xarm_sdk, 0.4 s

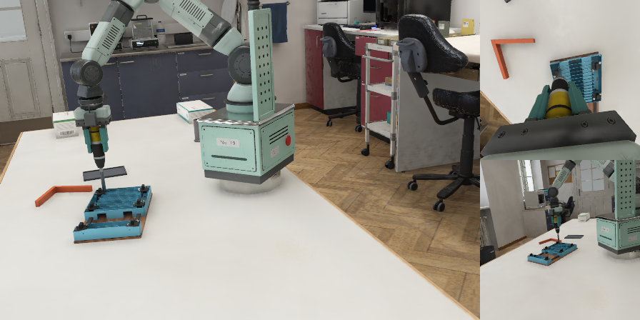R 346 293 933, 0 -1 -100, -85 -53 0, 34. Camera -783 1411 1347, 48 -83 -30, -87 -48 -6
arm.set_servo_cartesian([346.3, 293.4, 932.9, 179.9, -0.5, -57.8])
arm.set_gripper_position(306)

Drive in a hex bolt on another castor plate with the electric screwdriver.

arm.set_servo_cartesian([346.4, 293.5, 932.9, 180.0, -0.5, -57.8])
arm.set_gripper_position(4)
